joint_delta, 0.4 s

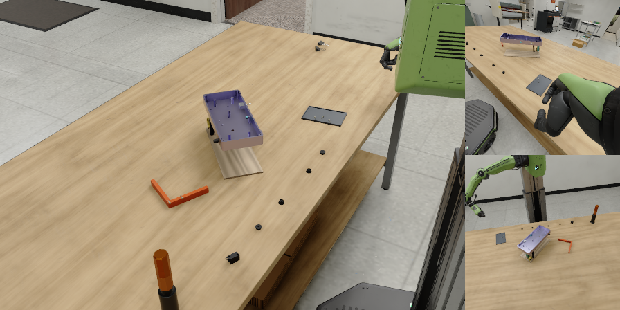R joints -62 72 40 72 82, 91 -622 171, -7 39 -92, 100 7 -5, 6, tips 18 32 106, 18 62 108, 6 44 74, -10 40 66. Torso joints 817. Base. Camera 195 1014 937, 24 -78 -58, -96 -27 -4

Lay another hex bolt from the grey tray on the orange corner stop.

R499540552464508501t500500500i500500500m500500500r500500500 B497500483
